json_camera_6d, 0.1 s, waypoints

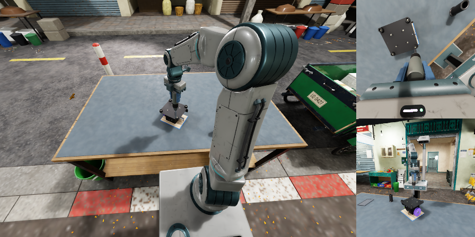R -17 -114 668, 0 62 78, 74 53 -42, 36. Base. Camera 758, 0 -62 -78
{"arm": {"position": [-0.017, -0.114, 0.668], "rotation": [0.670, -0.583, 0.459, 0.742, 0.525, -0.417], "gripper": 0.036}, "base": [0.000, 0.000, 0.000]}

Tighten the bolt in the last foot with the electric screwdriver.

{"arm": {"position": [-0.016, -0.111, 0.671], "rotation": [0.675, -0.581, 0.454, 0.738, 0.528, -0.420], "gripper": 0.026}, "base": [0.000, 0.000, -0.001]}
